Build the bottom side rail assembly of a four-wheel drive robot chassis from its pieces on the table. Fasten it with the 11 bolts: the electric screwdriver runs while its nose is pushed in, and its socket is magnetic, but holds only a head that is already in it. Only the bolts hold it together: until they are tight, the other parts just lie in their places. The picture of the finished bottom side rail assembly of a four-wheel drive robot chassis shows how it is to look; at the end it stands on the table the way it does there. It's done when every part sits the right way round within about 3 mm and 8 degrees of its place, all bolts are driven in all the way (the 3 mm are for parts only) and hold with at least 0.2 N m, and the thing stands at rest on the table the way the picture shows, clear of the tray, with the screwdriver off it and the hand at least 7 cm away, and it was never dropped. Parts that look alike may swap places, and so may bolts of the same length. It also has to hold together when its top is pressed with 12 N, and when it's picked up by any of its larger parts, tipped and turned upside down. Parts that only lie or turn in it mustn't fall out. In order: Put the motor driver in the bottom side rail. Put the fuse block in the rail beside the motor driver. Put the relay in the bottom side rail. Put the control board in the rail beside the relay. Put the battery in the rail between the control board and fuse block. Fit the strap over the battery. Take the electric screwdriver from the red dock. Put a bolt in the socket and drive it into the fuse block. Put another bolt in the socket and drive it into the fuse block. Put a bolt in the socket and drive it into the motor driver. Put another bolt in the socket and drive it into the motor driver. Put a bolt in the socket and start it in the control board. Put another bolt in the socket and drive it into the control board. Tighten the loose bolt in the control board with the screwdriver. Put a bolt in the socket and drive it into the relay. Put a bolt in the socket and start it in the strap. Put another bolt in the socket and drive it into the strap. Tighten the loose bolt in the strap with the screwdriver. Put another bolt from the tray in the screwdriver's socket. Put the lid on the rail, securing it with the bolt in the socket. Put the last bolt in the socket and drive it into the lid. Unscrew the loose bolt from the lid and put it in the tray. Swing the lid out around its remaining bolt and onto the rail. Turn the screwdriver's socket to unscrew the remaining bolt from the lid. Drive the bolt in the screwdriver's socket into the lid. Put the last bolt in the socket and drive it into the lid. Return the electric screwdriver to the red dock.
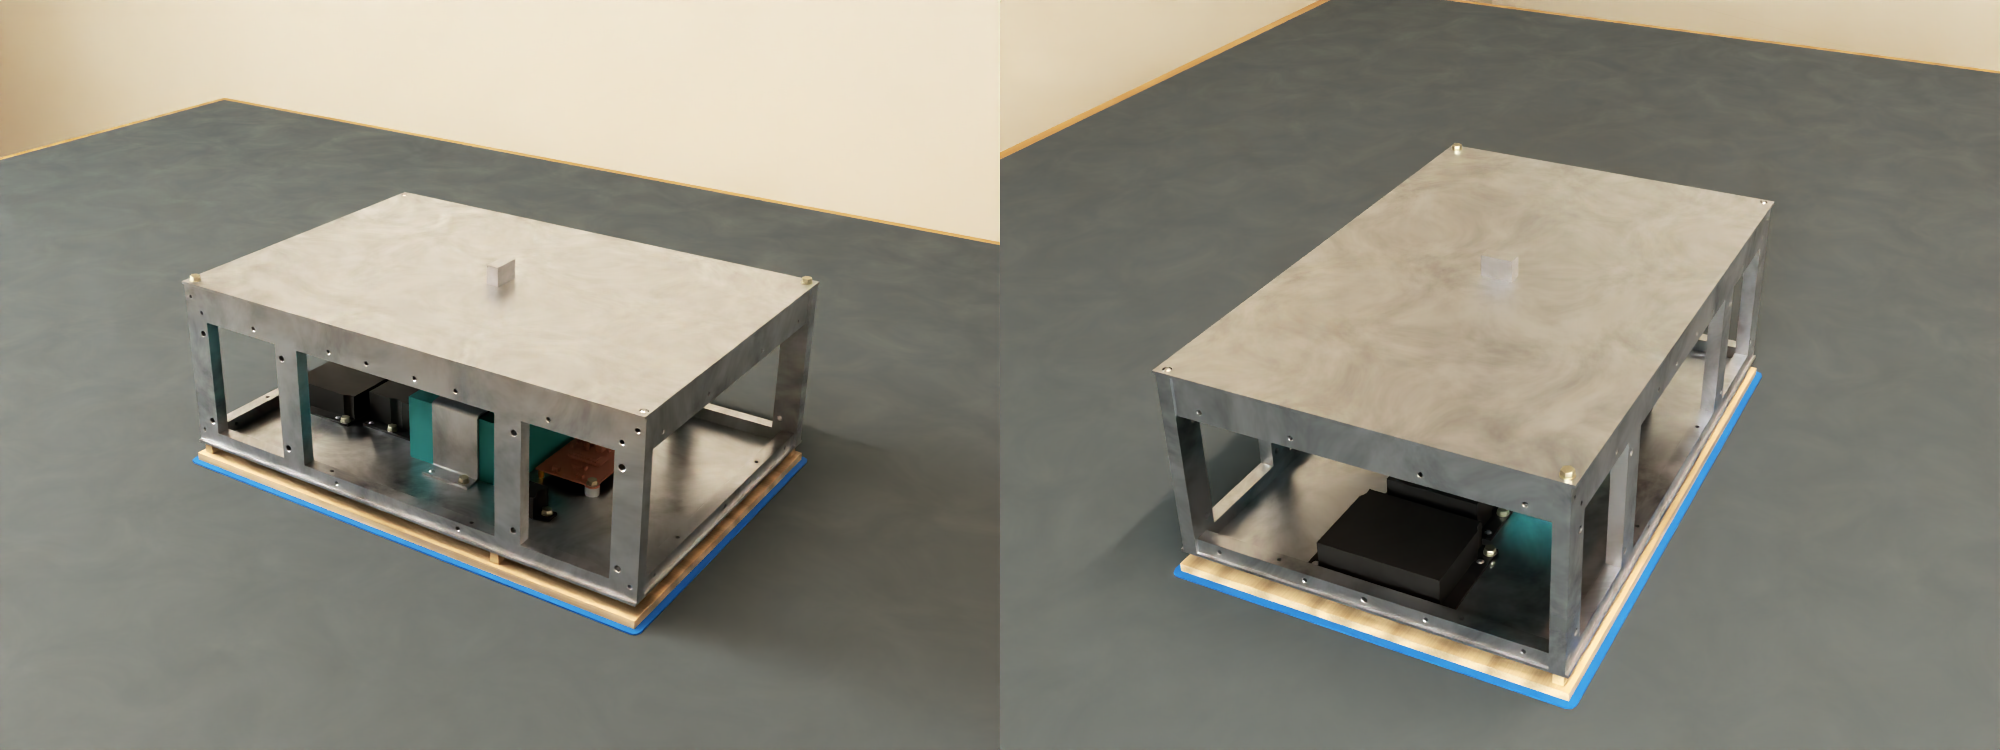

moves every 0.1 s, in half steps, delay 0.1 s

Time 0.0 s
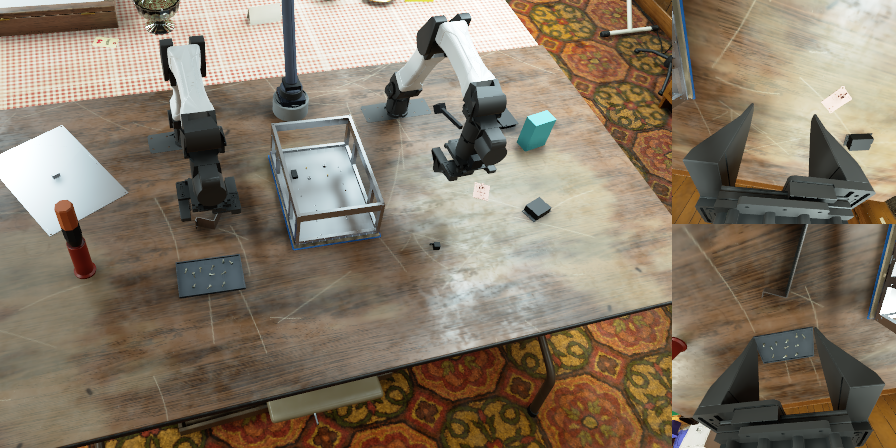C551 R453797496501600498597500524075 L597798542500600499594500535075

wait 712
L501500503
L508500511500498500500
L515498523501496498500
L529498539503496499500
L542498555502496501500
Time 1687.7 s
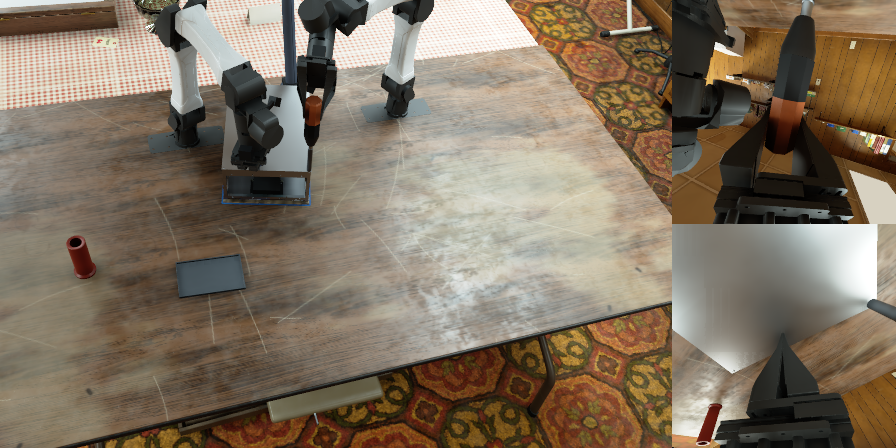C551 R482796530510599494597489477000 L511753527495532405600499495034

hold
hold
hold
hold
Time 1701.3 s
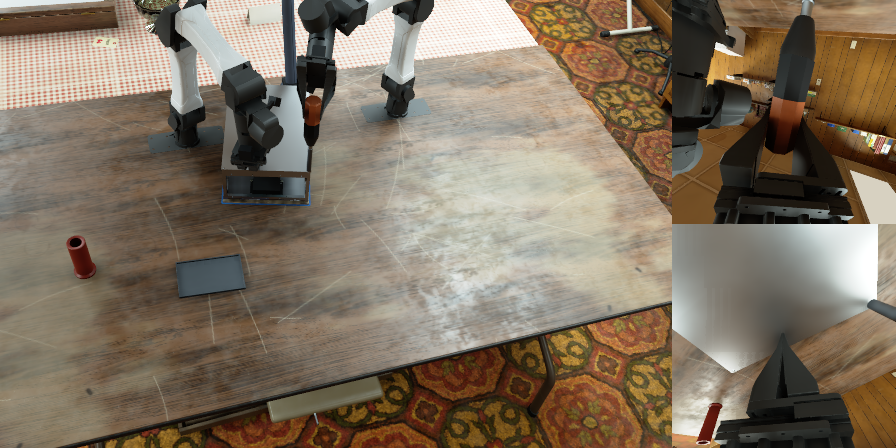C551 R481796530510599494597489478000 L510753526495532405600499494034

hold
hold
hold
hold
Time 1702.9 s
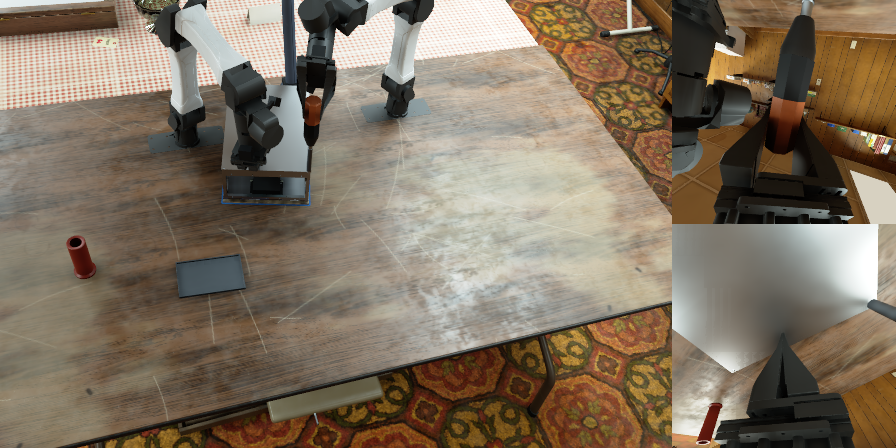C551 R481796530510599494597489478000 L510753526495532405600499494034

hold
hold
hold
hold
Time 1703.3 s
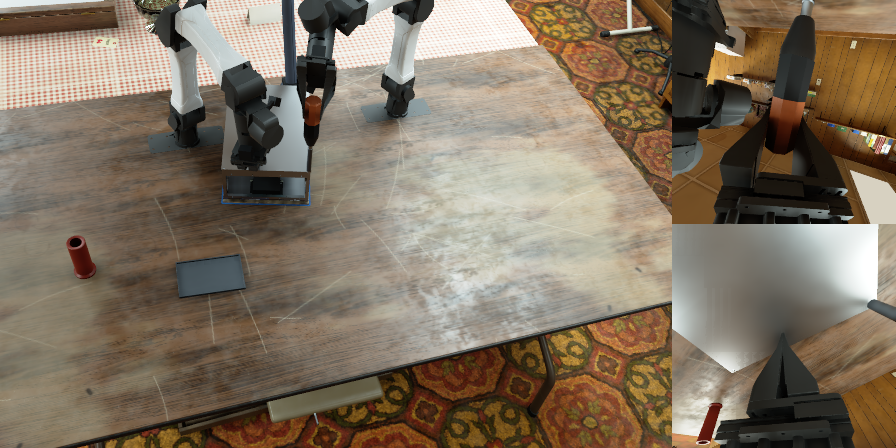C551 R481796530510599494597489478000 L510753526495532405600499494034

hold
hold
hold
hold
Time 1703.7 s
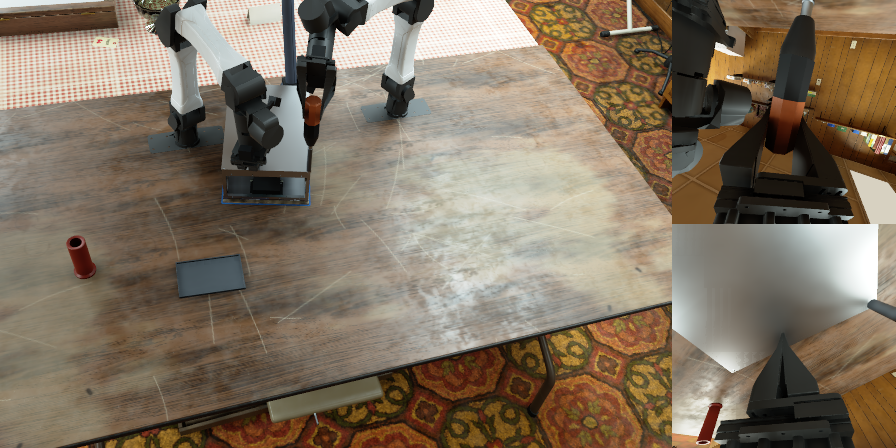C551 R481796530510599494597489478000 L510753526495532405600499494034

hold
hold
hold
hold
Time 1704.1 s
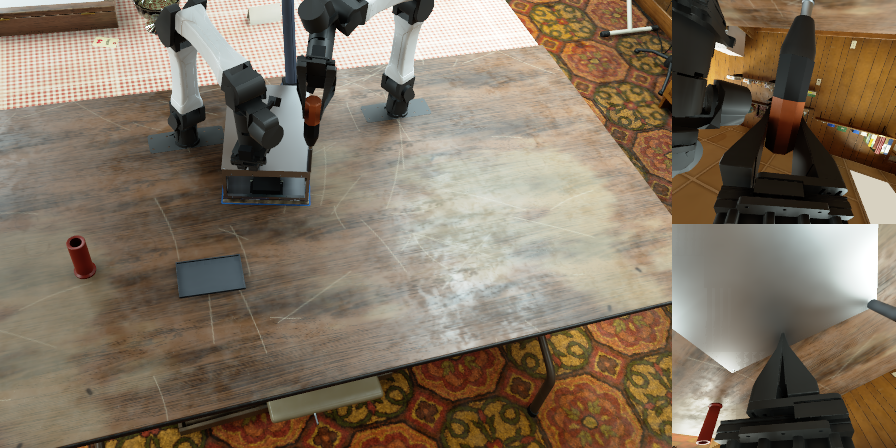C551 R481796530510599494597489478000 L510753526495532405600499494034

hold
hold
hold
hold
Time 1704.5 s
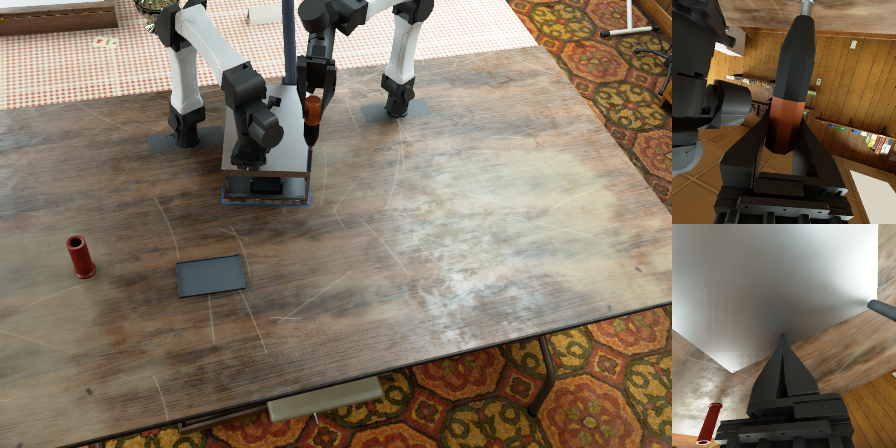C551 R481796530510599494597489478000 L510753526495532405600499494034

hold
hold
hold
hold
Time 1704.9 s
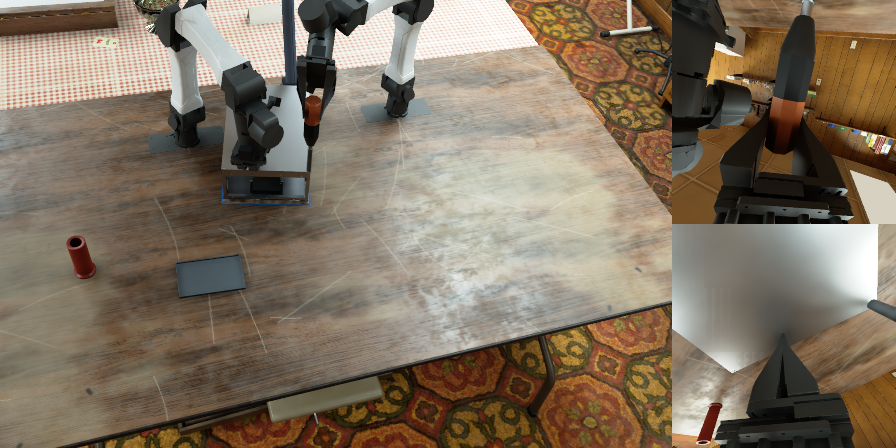C551 R481796530510599494597489478000 L510753526495532405600499494034

hold
hold
hold
hold
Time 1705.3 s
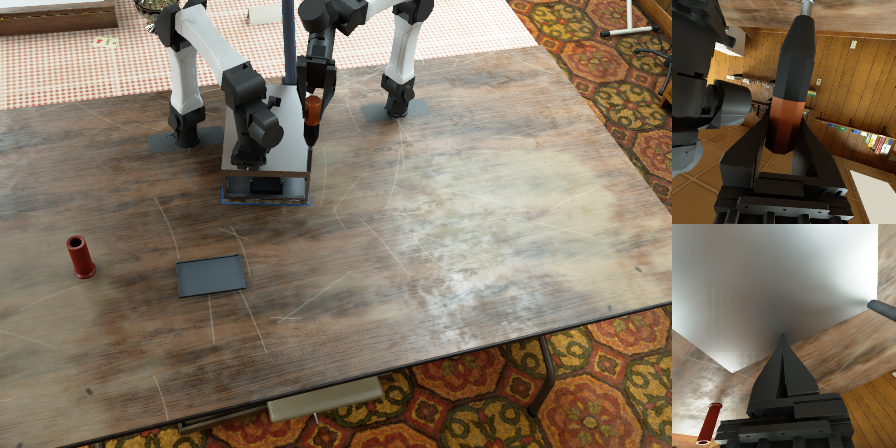C551 R481796530510599494597489478000 L510753526495532405600499494034

hold
hold
hold
hold
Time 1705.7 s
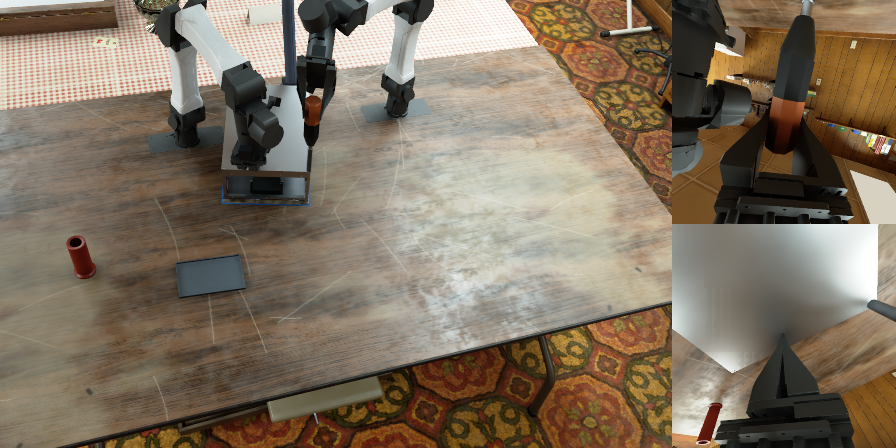C551 R481796530510599494597489478000 L510753526495532405600499494034

hold
hold
hold
hold
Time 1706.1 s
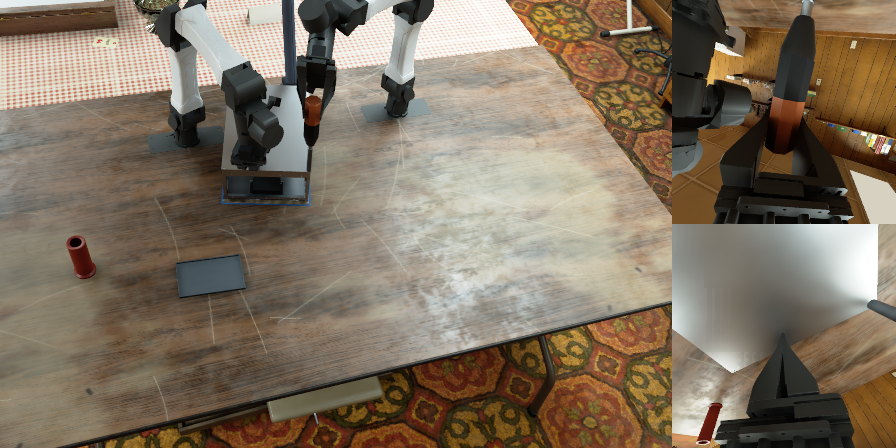C551 R481796530510599494597489478000 L510753526495532405600499494034

hold
hold
hold
hold
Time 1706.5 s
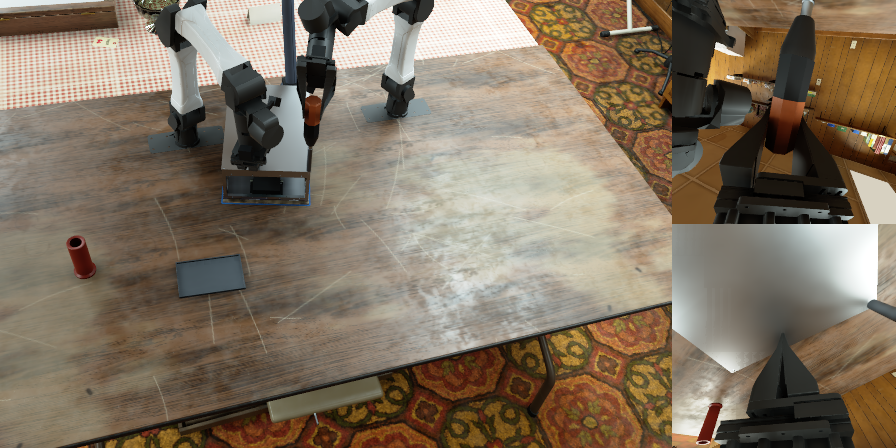C551 R481796530510599494597489478000 L510753526495532405600499494034

hold
hold
hold
hold
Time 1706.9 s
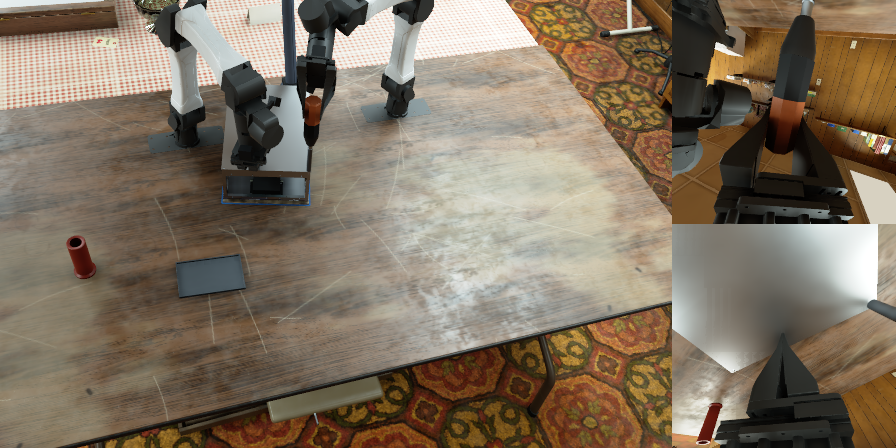C551 R481796530510599494597489478000 L510753526495532405600499494034

hold
hold
hold
hold
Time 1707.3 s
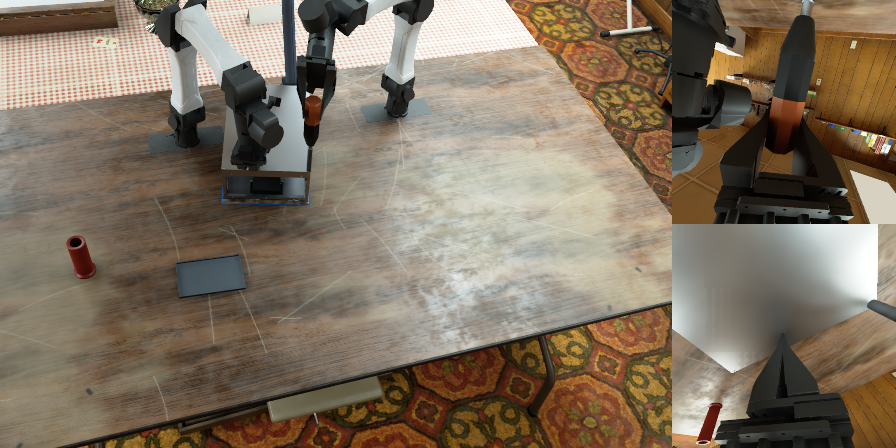C551 R481796530510599494597489478000 L510753526495532405600499494034

hold
hold
hold
hold
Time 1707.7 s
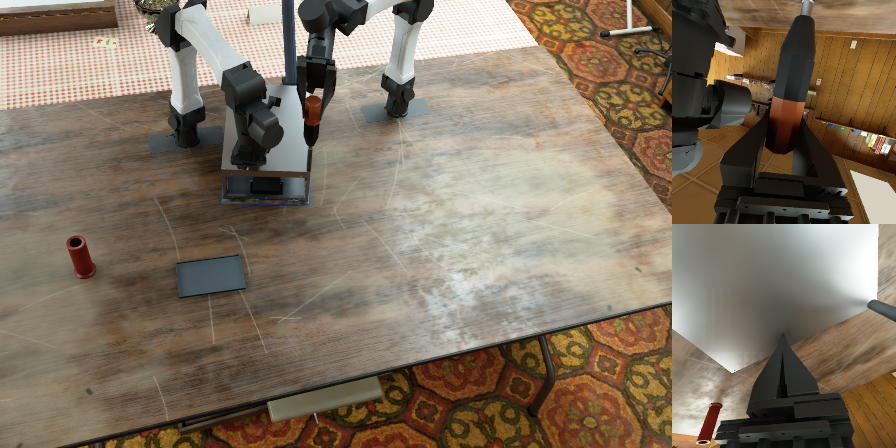C551 R481796530510599494597489478000 L510753526495532405600499494034

hold
hold
hold
hold
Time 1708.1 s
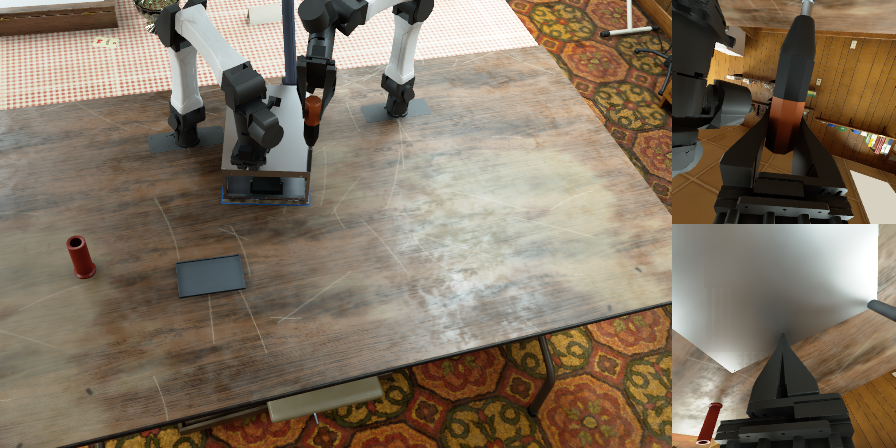C551 R481796530510599494597489478000 L510753526495532405600499494034

hold
hold
hold
hold
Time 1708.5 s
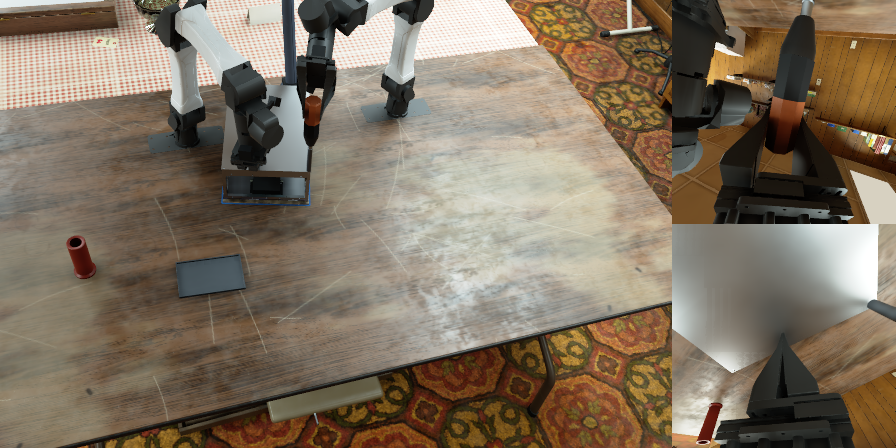C551 R481796530510599494597489478000 L510753526495532405600499494034

hold
hold
hold
hold
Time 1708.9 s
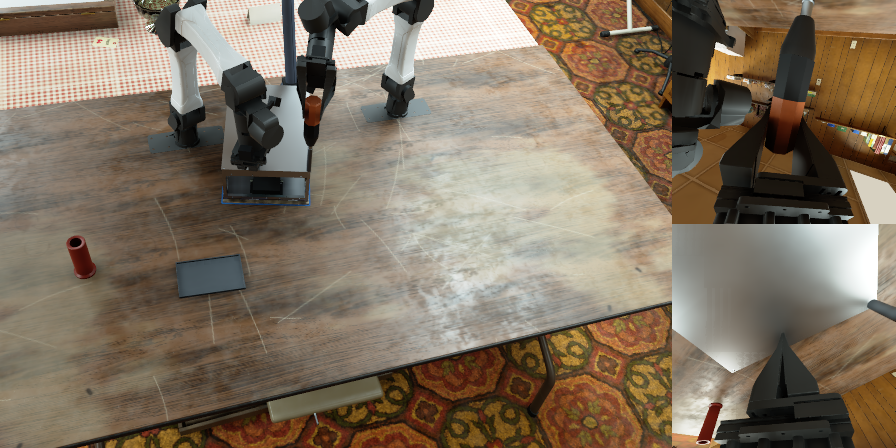C551 R481796530510599494597489478000 L510753526495532405600499494034

hold
hold
hold
hold
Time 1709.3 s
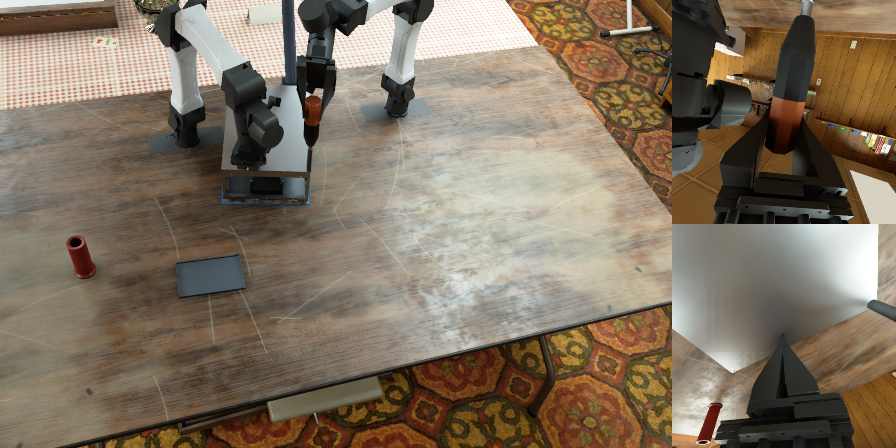C551 R481796530510599494597489478000 L510753526495532405600499494034

hold
hold
hold
hold
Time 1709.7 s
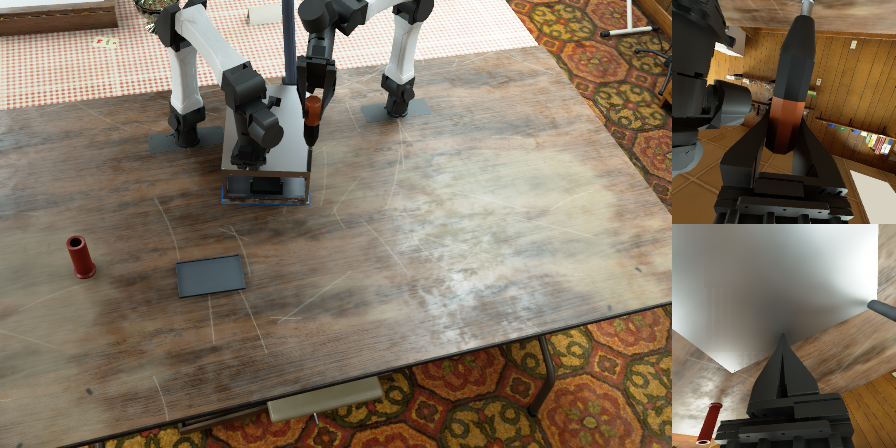C551 R481796530510599494597489478000 L510753526495532405600499494034

hold
hold
hold
hold
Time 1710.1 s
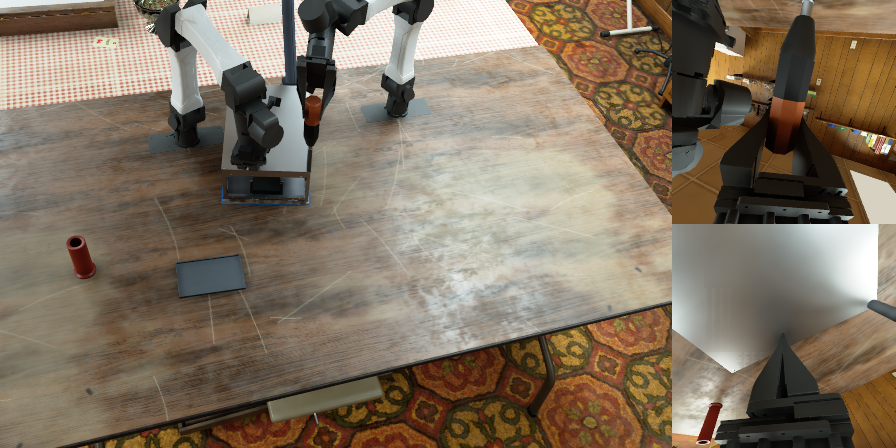C551 R481796530510599494597489478000 L510753526495532405600499494034

hold
hold
hold
hold
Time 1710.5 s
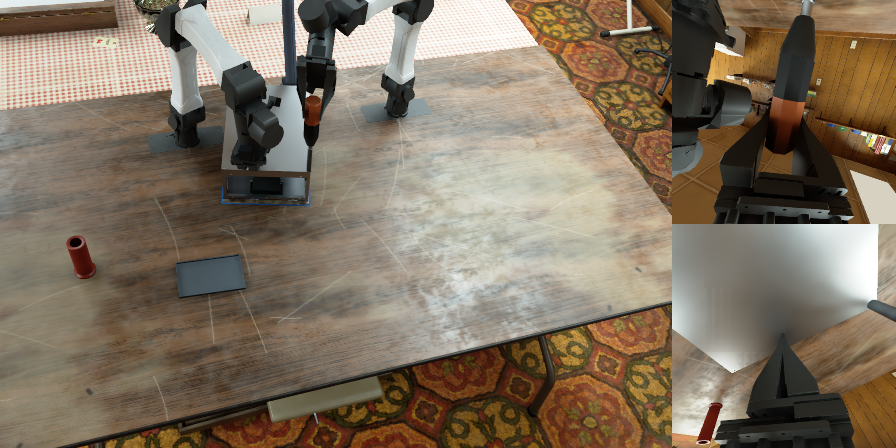C551 R481796530510599494597489478000 L510753526495532405600499494034

hold
hold
hold
hold
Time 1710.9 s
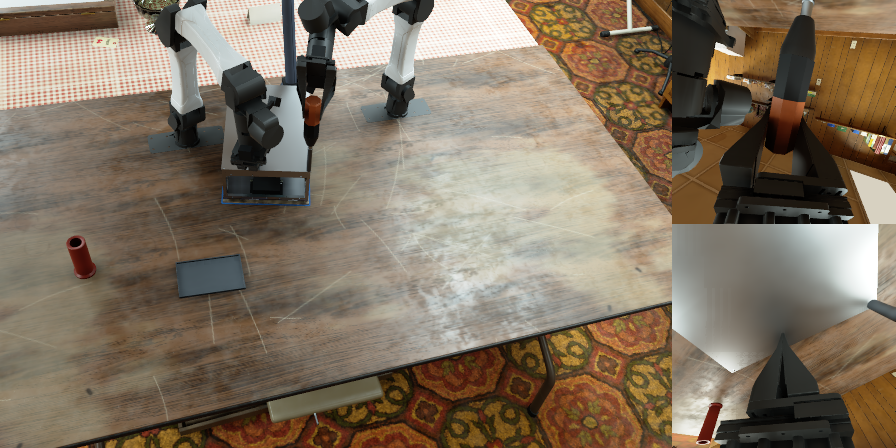C551 R481796530510599494597489478000 L510753526495531405600499494034

hold
hold
hold
hold
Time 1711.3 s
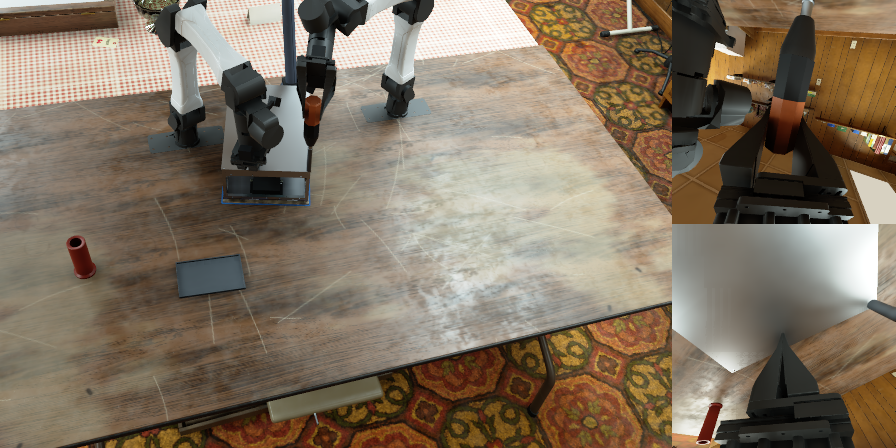C551 R481796530510599494597489478000 L510753526495531405600499494034

hold
hold
hold
hold
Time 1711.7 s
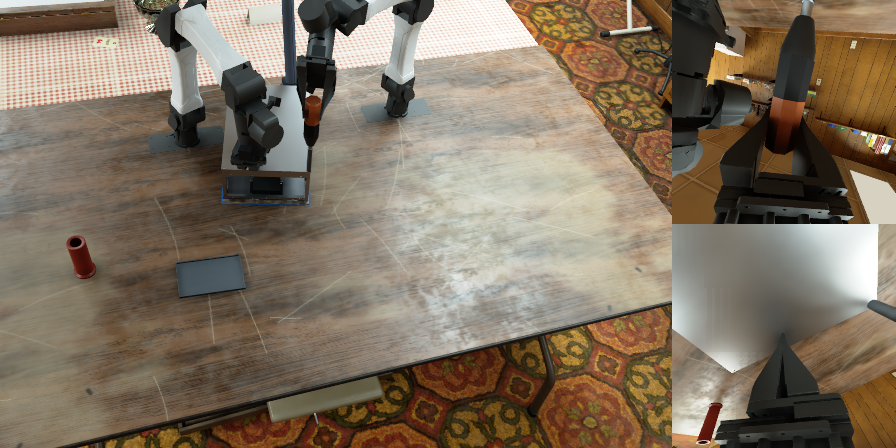C551 R481796530510599494597489478000 L510753526495531405600499494034

hold
hold
hold
hold
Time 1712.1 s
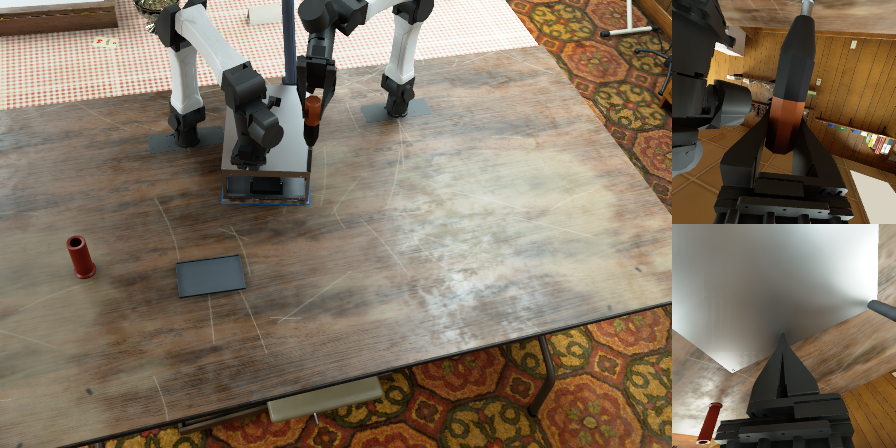C551 R481796530510599494597489478000 L510753526495531405600499494034

hold
hold
hold
hold
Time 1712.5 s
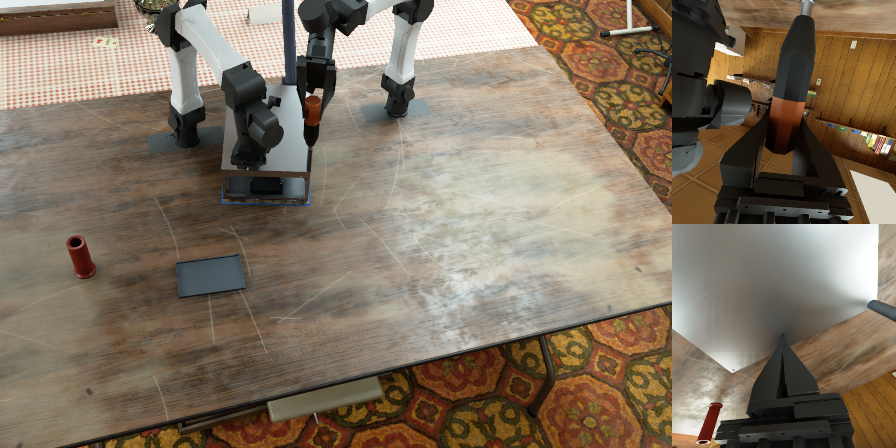C551 R481796530510599494597489478000 L510753526495531405600499494034

hold
hold
hold
hold
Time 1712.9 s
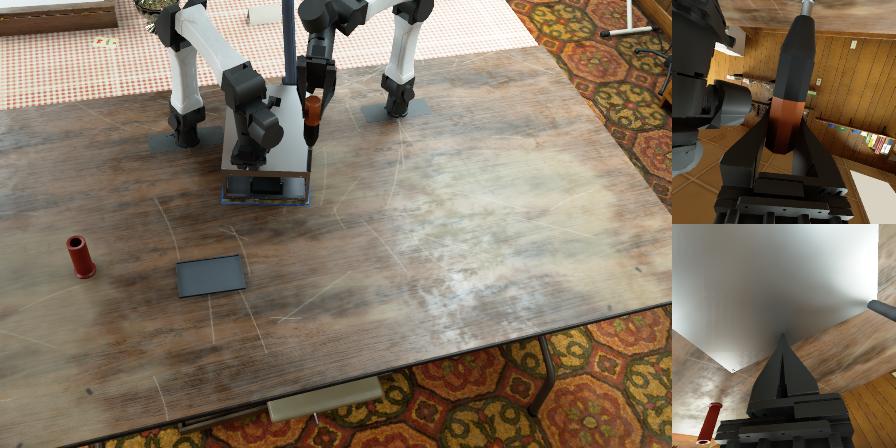C551 R481796530510599494597489478000 L510753526495531405600499494034

hold
hold
hold
hold
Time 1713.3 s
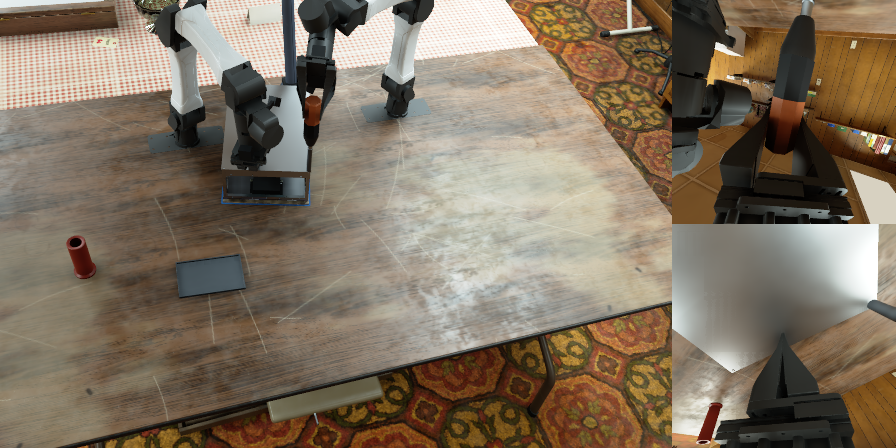C551 R481796530510599494597489478000 L510753526495531405600499494034

hold
hold
hold
hold
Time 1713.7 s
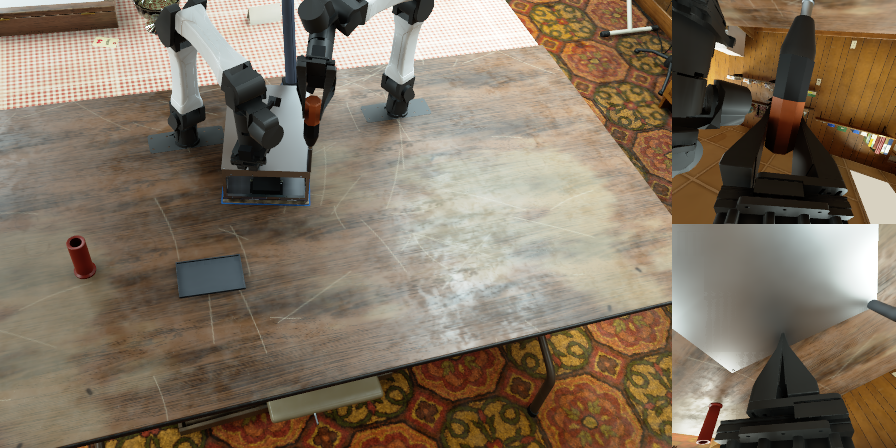C551 R481796530510599494597489478000 L510753526495531405600499494034

hold
hold
hold
hold
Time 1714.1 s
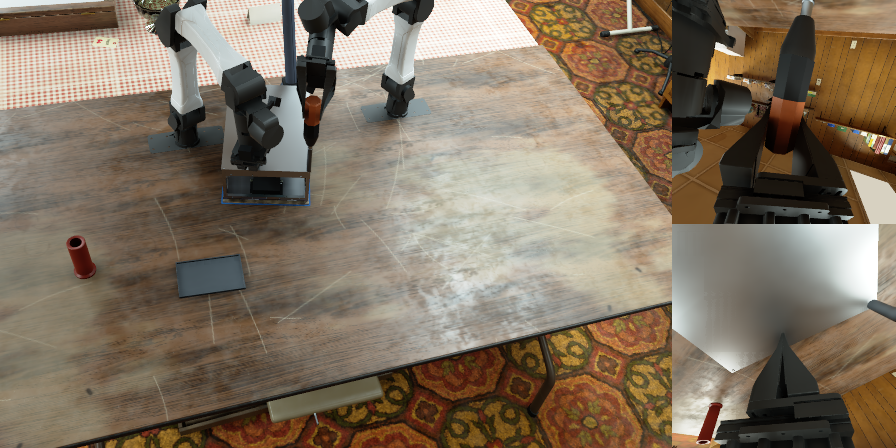C551 R481796530510599494597489478000 L510753526495531405600499494034

hold
hold
hold
hold
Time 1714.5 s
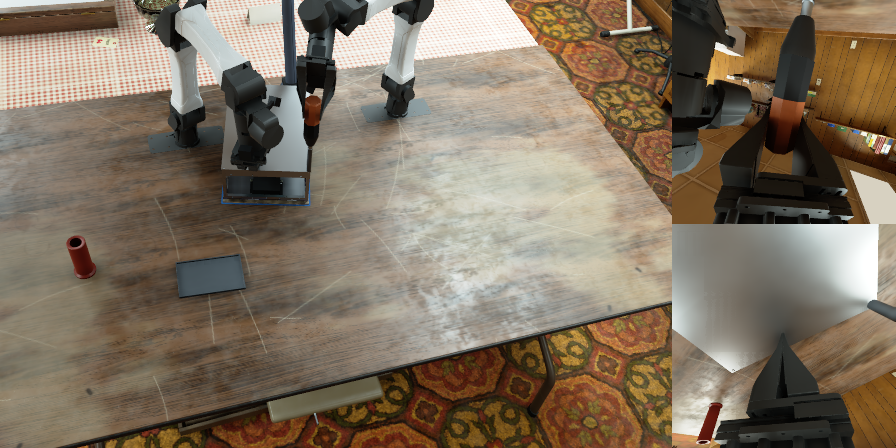C551 R481796530510599494597489478000 L510753526495531405600499494034

hold
hold
hold
hold
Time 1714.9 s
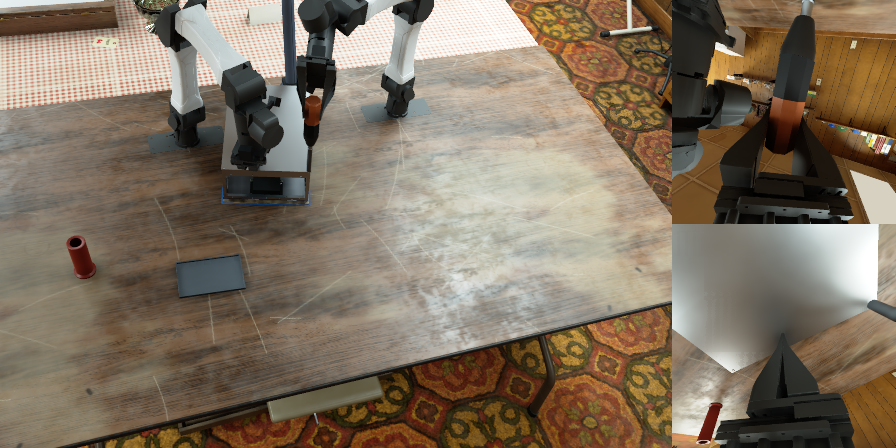C551 R481796530510599494597489478000 L510753526495531405600499494034

hold
hold
hold
hold
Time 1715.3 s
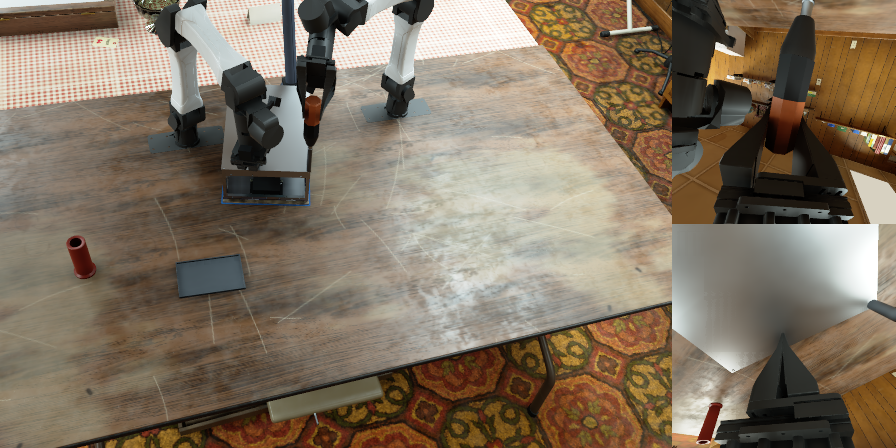C551 R481796530510599494597489478000 L510753526495531405600499494034

hold
hold
hold
hold
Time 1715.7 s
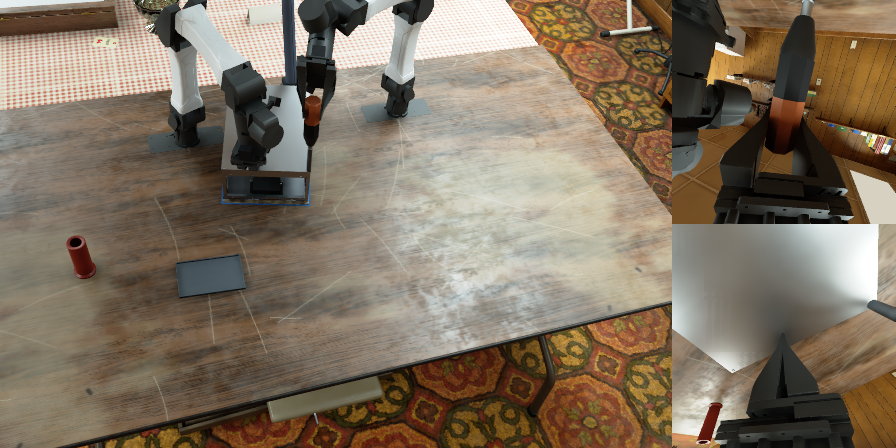C551 R481796530510599494597489478000 L510753526495531405600499494034

hold
hold
hold
hold
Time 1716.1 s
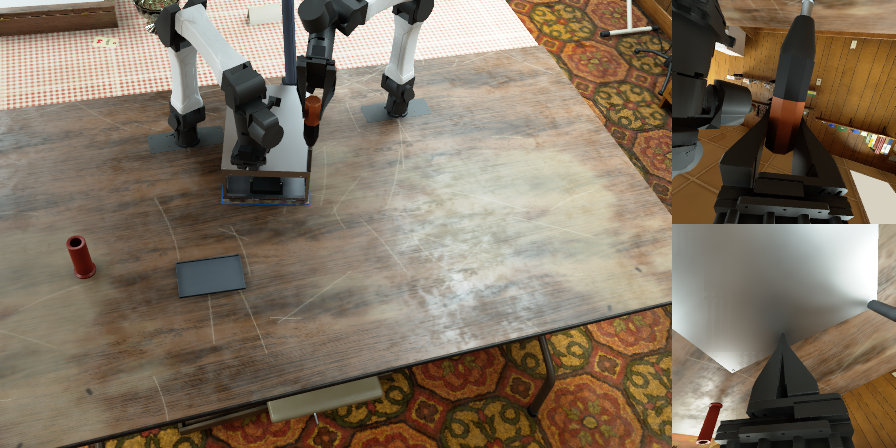C551 R481796530510599494597489478000 L510753526495531405600499494034

hold
hold
hold
hold
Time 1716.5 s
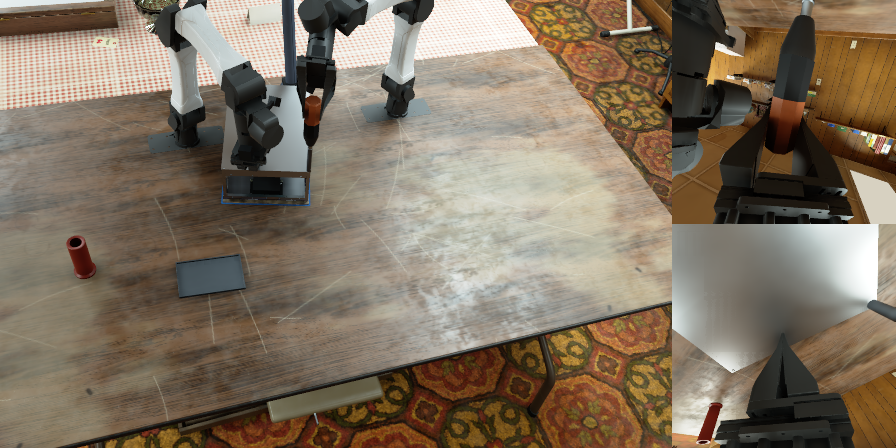C551 R481796530510599494597489478000 L510753526495531405600499494034

hold
hold
hold
hold
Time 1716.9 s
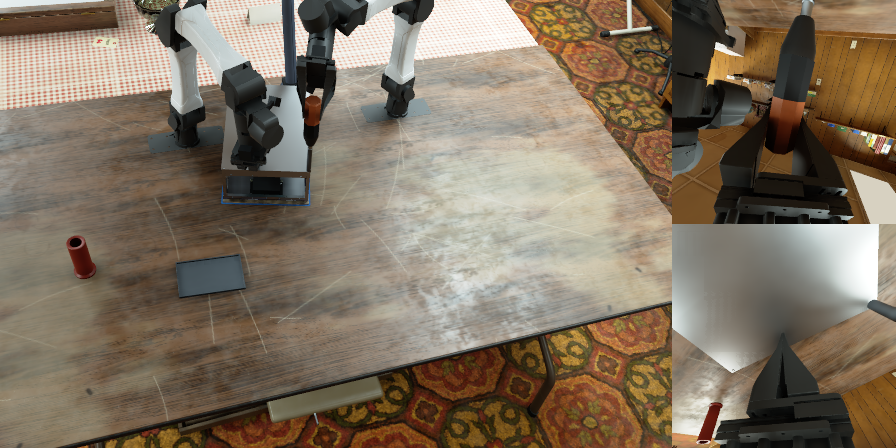C551 R481796530510599494597489478000 L510753526495531405600499494034

hold
hold
hold
hold
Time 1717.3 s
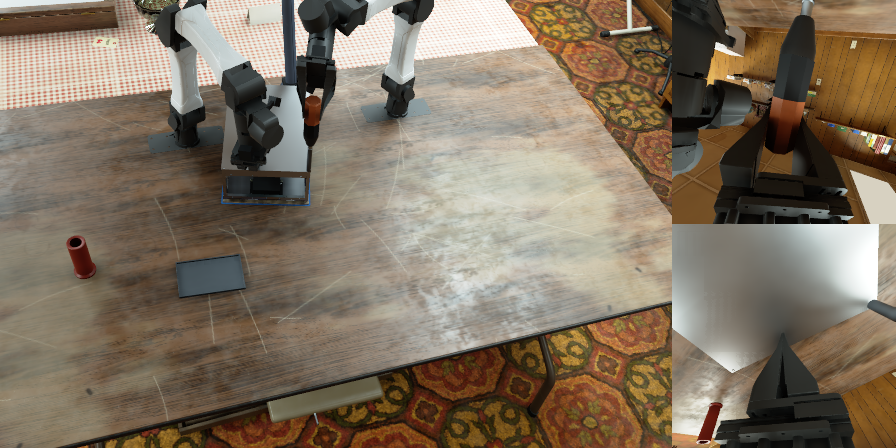C551 R481796530510599494597489478000 L510753526495531405600499494034

hold
hold
hold
hold
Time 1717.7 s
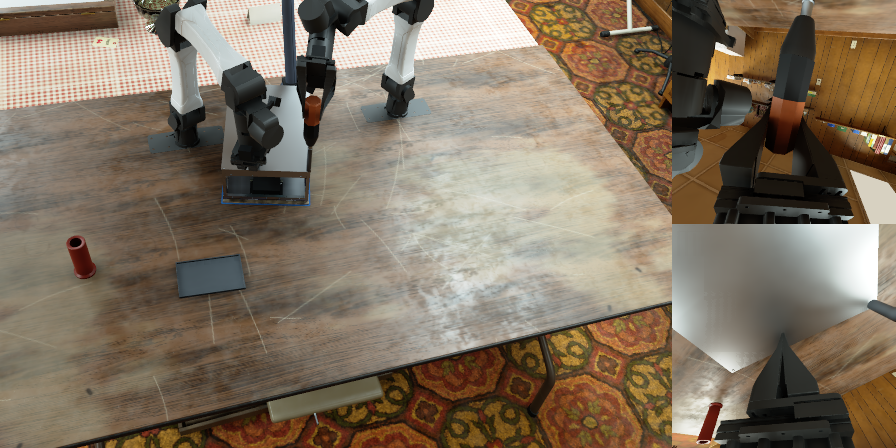C551 R481796530510599494597489478000 L510753526495531405600499494034

hold
hold
hold
hold
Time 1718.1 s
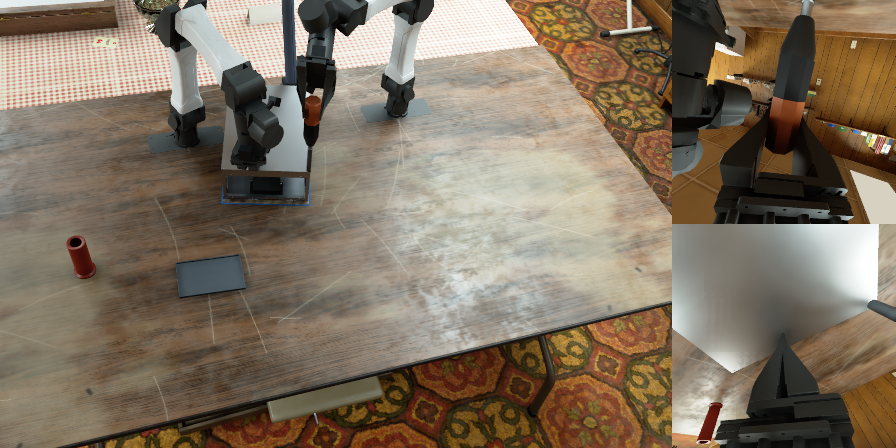C551 R481796530510599494597489478000 L510753526495531405600499494034

hold
hold
hold
hold
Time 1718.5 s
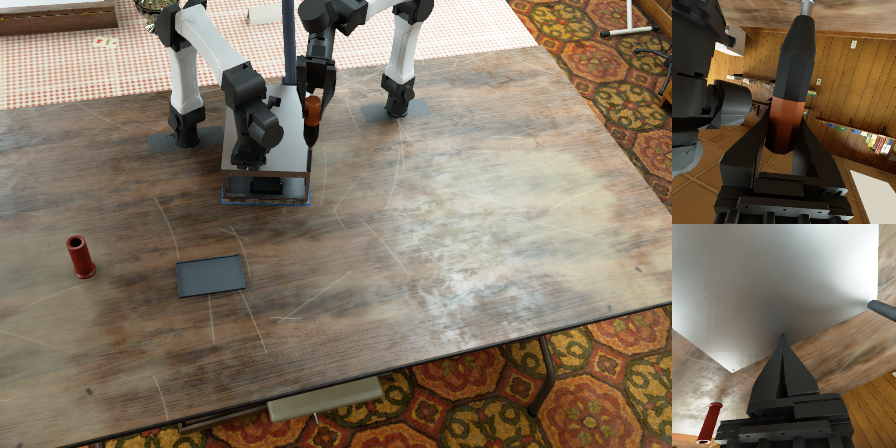C551 R481796530510599494597489478000 L510753526495531405600499494034

hold
hold
hold
hold
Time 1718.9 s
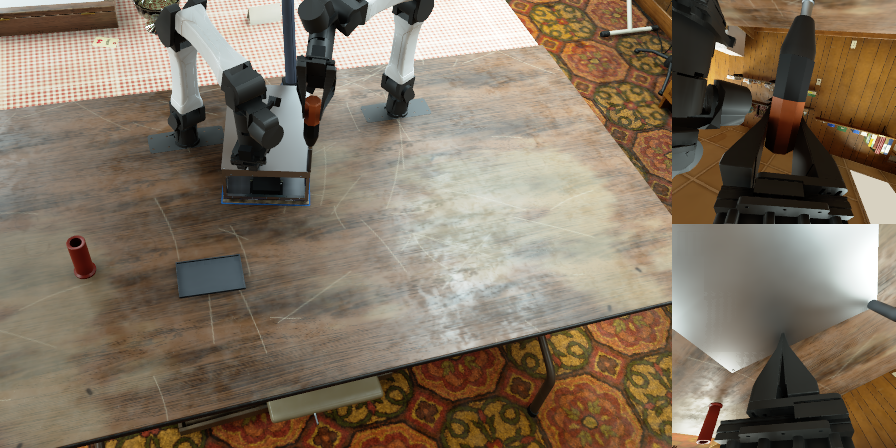C551 R481796530510599494597489478000 L510753526495531405600499494034

hold
hold
hold
hold
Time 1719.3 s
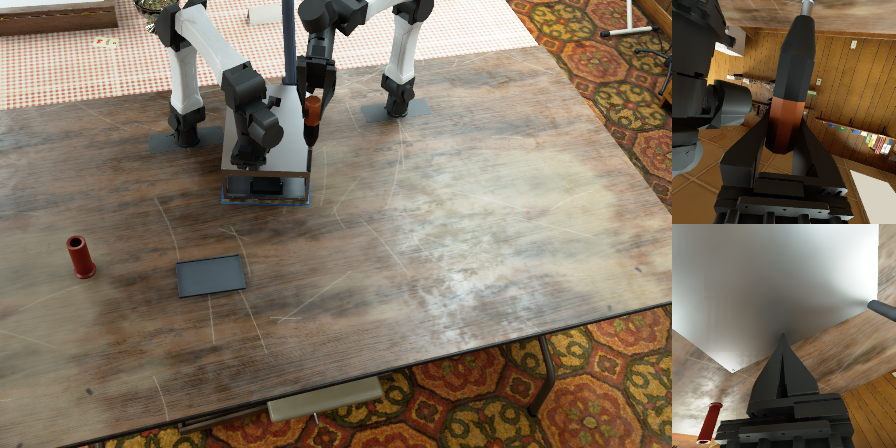C551 R481796530510599494597489478000 L510753526495531405600499494034

hold
hold
hold
hold
